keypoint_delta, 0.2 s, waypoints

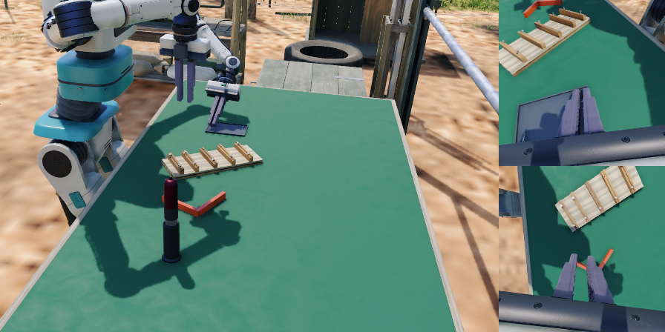R -148 551 1425, 0 100 1, 97 0 -24, 18. L -90 810 1846, -24 62 -75, -95 0 30, 6. Base. Camera 1598, 3 47 88, 100 -6 0

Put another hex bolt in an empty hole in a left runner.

R500500500 L504476492494511516481511516 B500500500
